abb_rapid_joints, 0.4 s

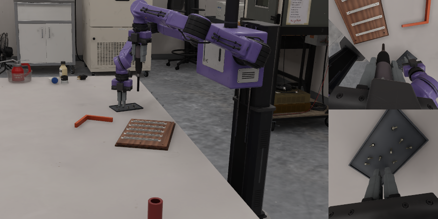R joints 111 54 45 107 -66 -70 9, 474 -276 33, 0 0 -100, -84 54 0, 10. L joints 112 3 88 77 73 115 -109, 457 -85 296, 1 0 -100, 58 -82 1, 32. Torso joints 705. Base. Camera 1130 1771 667, -38 -88 -29, -92 39 4
T_ROB_R: MoveAbsJ [111.0,53.7,44.8,106.6,-65.9,-70.2,8.9], vmax, fine, tool0;
T_ROB_R: g_MoveTo 10.1;
T_ROB_L: MoveAbsJ [112.3,2.6,88.0,76.7,73.3,115.2,-108.6], vmax, fine, tool0;
T_ROB_L: g_MoveTo 31.9;
Set_torso [704.5];
Set_base [0.0,0.0,0.0];

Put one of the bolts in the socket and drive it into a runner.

T_ROB_R: MoveAbsJ [114.4,50.7,39.4,105.7,-64.2,-65.9,56.5], vmax, fine, tool0;
T_ROB_L: MoveAbsJ [112.1,2.7,88.0,77.0,73.2,115.0,-108.3], vmax, fine, tool0;
T_ROB_L: g_MoveTo 21.9;
Set_torso [707.5];
